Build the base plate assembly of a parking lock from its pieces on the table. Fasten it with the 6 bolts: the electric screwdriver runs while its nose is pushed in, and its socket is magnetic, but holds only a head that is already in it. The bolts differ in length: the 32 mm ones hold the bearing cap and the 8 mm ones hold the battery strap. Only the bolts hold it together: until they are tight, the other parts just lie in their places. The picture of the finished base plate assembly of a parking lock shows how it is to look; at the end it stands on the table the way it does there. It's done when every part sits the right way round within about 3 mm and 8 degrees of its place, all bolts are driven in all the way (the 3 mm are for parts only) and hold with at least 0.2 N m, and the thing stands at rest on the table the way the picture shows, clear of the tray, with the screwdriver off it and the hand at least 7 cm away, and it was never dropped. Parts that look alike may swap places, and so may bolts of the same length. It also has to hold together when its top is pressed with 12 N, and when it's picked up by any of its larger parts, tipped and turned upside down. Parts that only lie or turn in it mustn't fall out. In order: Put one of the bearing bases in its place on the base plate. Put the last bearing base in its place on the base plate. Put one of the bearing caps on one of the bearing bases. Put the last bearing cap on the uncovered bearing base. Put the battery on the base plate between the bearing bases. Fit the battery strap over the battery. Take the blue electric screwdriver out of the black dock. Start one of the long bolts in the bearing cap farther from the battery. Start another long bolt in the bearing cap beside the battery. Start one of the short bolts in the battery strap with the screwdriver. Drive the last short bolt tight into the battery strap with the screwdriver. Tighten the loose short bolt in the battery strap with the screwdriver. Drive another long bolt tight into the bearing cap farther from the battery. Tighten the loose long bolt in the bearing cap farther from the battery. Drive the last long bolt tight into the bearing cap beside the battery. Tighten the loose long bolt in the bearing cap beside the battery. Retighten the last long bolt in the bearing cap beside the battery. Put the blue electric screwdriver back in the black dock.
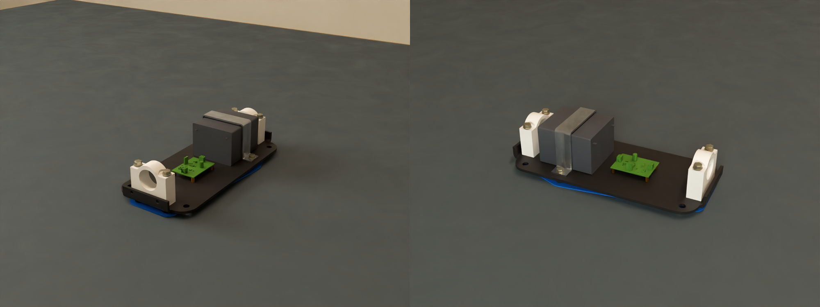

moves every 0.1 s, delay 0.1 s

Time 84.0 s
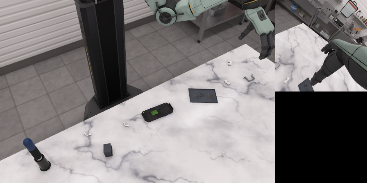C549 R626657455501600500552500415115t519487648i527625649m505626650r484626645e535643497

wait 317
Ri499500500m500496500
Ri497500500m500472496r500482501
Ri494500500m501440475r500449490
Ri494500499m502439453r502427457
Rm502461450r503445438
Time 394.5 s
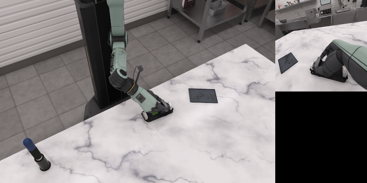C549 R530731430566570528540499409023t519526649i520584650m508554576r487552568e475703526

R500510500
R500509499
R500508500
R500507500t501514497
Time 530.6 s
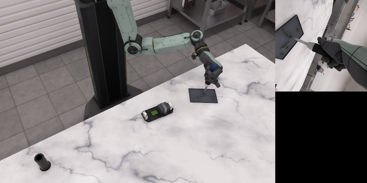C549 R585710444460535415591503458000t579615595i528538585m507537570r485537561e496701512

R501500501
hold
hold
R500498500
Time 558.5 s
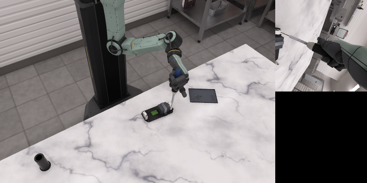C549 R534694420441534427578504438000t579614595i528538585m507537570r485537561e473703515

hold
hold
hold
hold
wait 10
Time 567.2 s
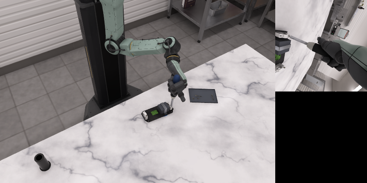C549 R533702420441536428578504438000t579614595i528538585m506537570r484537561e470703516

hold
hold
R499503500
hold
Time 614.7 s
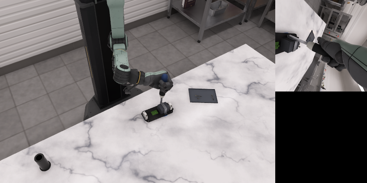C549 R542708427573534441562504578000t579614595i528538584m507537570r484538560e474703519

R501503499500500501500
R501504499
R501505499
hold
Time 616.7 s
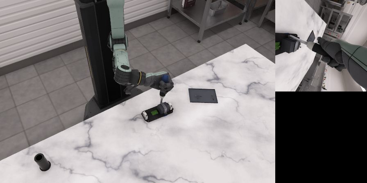C549 R543709427573535441562504578000t579614595i528538584m506537570r484538560e474703519

hold
hold
hold
hold
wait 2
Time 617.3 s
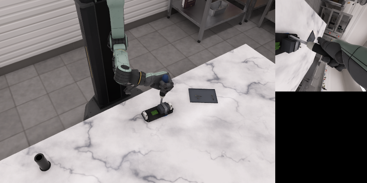C549 R543709427573535441562504578000t579614595i528538584m506537570r484538560e474703519

hold
R499501500
R498499501
R498497502
R498496501
R498494501
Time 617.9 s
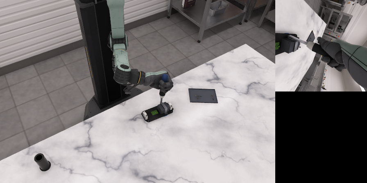C549 R542708427573534441562504578000t579614595i528538584m507537570r484538560e474703519

R499493502
R499494502
R499494502
R499495502
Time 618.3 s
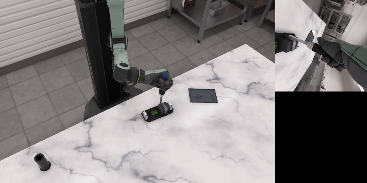C549 R542706428573534440562504578000t579614595i528538584m507537570r484538560e474703520

R500497502
R500498501
hold
hold
hold
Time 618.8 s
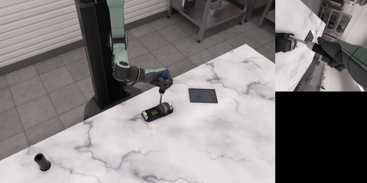C549 R542705429573534440562504578000t579614595i528538584m507537570r484538560e474703520

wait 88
R500495500
R499485500
R503477501501499501500
R512473503501497500500
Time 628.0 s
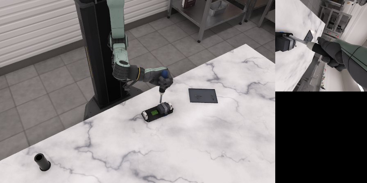C549 R542702429573534440562504578000t579614595i528538584m507537570r484538560e475703519

R524476506500495500500
R536485510500494500500
R543493512500493500500
R545498512501492500500
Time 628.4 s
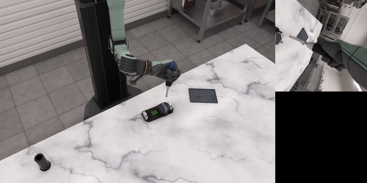C549 R552693431576534445557504582000t579614595i528538584m507537570r484538560e475703513

R545500512501491500500
R544500514500490500500
R544501515500491500500
R544501513500491500500
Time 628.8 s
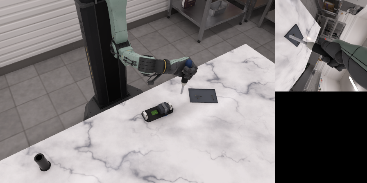C549 R572692437583534455546504589000t579614595i528538584m507537570r484538560e479703506

R544503511501491500500
R545505510501492500500
R537512509500494501500
R520524505500496501500
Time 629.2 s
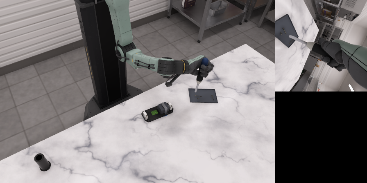C549 R593694442588534466535504594000t579614595i528538584m507537570r484538560e487701498

R506530502
R499526501501499500500
R498516500
R499507499
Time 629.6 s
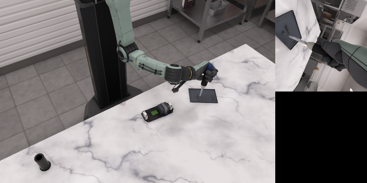C549 R598705444589534469532504595000t579614595i528538584m507537570r484538560e488701498

hold
hold
hold
hold
hold
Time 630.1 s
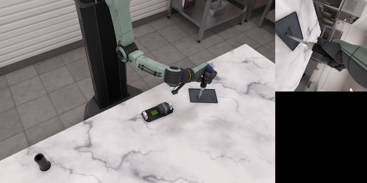C549 R598707444589534469532503595000t579614595i528538584m507537570r484538560e488701498

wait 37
R499501501
R499503501
R499504501500500501500
hold
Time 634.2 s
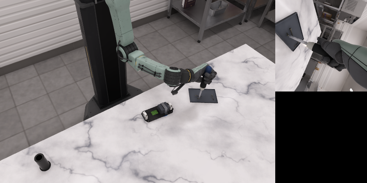C549 R598708444589534469532504595000t579614595i528538584m507537570r484538560e487701498

R500502500
R500503500
R499503500
hold
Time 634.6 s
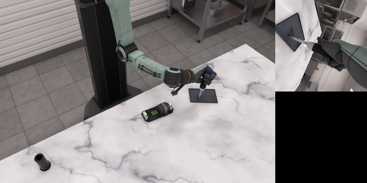C549 R598709444589534469532504595000t579614595i528538584m507537570r484538560e487701498

R497500499
R495500498
R492500500
R489501504
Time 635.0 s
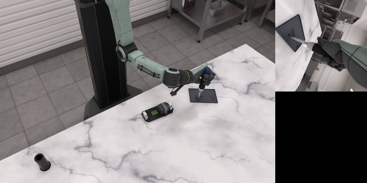C549 R596709443589534469531504595000t579614595i528538584m507537570r484538560e487701499

R489501507500505500500
R490501510500510500500
R490501512500514501500
R490501513500516500500
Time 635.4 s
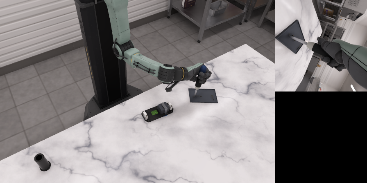C549 R592709446585534461541504591000t579614595i528538584m506537570r484538560e482703505

R491501514500515500500
R491501514500514500500
R493501512500512499500
R495501510499509499500
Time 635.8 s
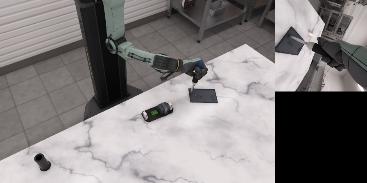C549 R587709451574535443560504580000t579614595i528538584m506537570r484538560e472703518

R496501508499506499500
R497501507500504499500
R498501505501503500500
R499501503500502500500
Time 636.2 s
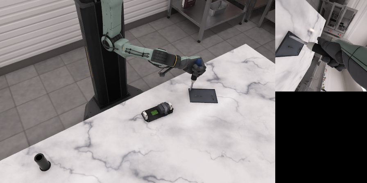C549 R586709454569534437566504575000t579614595i528538584m506537570r484538560e465702523

R500501502
hold
R500500500
R500498500
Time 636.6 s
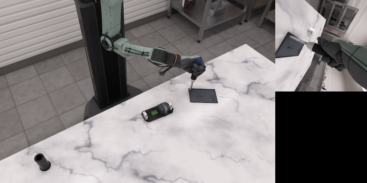C549 R585709455569534436567505574000t579614595i528538584m506537570r484538560e464702523

R500495501
R500492501
R500493500
R500496500
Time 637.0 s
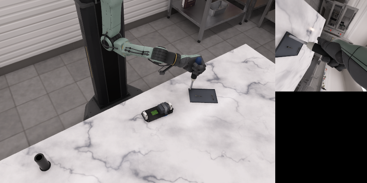C549 R585707455569534436567505574000t579614595i528538584m507537570r484538560e464702523

hold
hold
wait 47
R500499499502501501500
R503496495504501503500
